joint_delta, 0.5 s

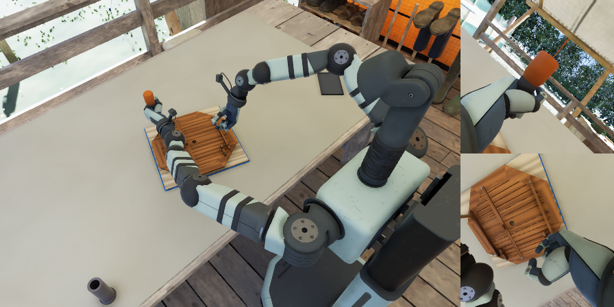R joints 122 6 51 75 26 -40 97, 570 77 141, 11 91 -40, 0 -40 -92, 6, tips 15 26 91, 15 53 92, 5 37 62, -8 34 55. L joints 90 23 57 51 -22 23 22, 804 154 170, 69 -72 6, -73 -69 -1, 0, tips 30 -53 86, 17 -31 58, 5 -30 57, -9 -28 51. Torso joints 583. Base. Camera -74 531 994, 48 -39 -79, -66 -75 -4

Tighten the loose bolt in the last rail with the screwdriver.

R498498499495500498499501t500500500i500500500m500500500r500500500 L539462353482483539635501t499498499i501493488m499491491r500490494 B500500500
